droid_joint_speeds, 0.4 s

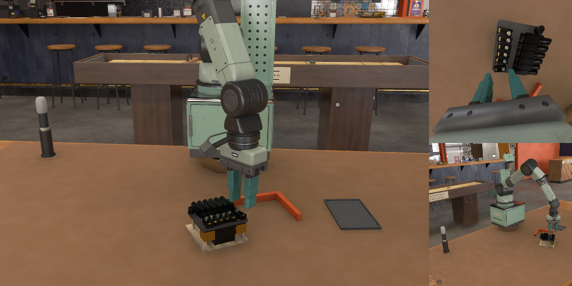R joints 9 51 25 109 -41 30 -94, 453 54 96, 0 0 -100, -66 -75 0, 36. Camera 1282 79 502, -94 -10 -32, -10 99 0

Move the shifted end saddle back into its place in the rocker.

[-0.01, 0.01, -0.01, 0.01, -0.01, -0.02, 0.02, 0.54]
